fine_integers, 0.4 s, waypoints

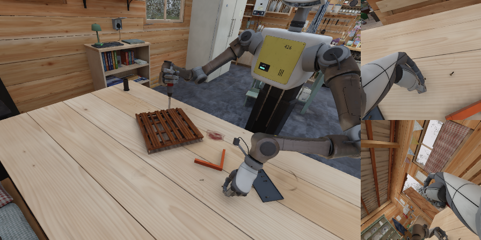R 668 -116 343, -33 91 24, 91 24 34, 0, tips 25 83 120, 25 84 100, 6 44 75, -12 36 69. L 697 286 23, 3 -38 -93, -78 -59 21, 0, tips 19 -45 122, 20 -56 123, 7 -48 69, -11 -46 61. Base. Camera 1104 475 605, -50 -65 -57, -83 55 9
66776,-11562,34287,-6122,-13225,-13237,0,2505,8253,12013,2531,8382,9974,585,4366,7544,-1183,3640,6922,69697,28575,2278,25210,-12001,2759,0,1867,-4464,12235,2003,-5639,12318,702,-4821,6862,-1062,-4560,6130,0,0,0

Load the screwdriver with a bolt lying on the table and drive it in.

68993,-8233,33287,-6238,-12173,-13275,120,2857,9693,10878,2483,7817,9889,586,4502,7192,-1279,3908,6541,69531,28686,3878,24973,-11969,3304,0,2068,-4874,12039,2012,-5295,12127,699,-4744,6911,-1061,-4557,6105,1,0,-1
